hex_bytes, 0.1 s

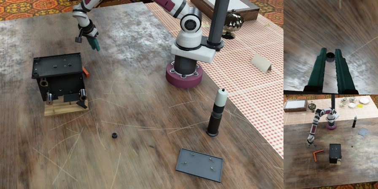R -227 749 1211, 15 93 32, -88 -1 47, 17. Camera 795, 1 66 75, 100 -1 0

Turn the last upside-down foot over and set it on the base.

7ED79F70F7BE8A97FEDC2
